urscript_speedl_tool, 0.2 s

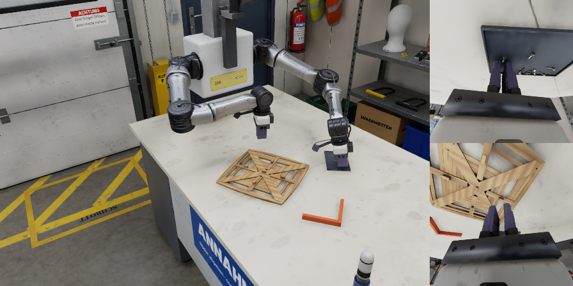R 151 741 1310, 0 100 1, -5 -1 100, 13. L 491 870 1258, 22 97 -7, 32 0 95, 7. Base. Camera 896, -3 51 86, 100 6 0

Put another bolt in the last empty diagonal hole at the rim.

speedl(in_tool([0.000, 0.000, 0.000, 0.00, 0.00, 0.00]), a=5) # right
rq_move(220) # right
speedl(in_tool([0.002, 0.001, 0.025, 0.00, 0.00, 0.00]), a=5) # left
rq_move(231) # left
set_base([0.000, 0.000, 0.00])
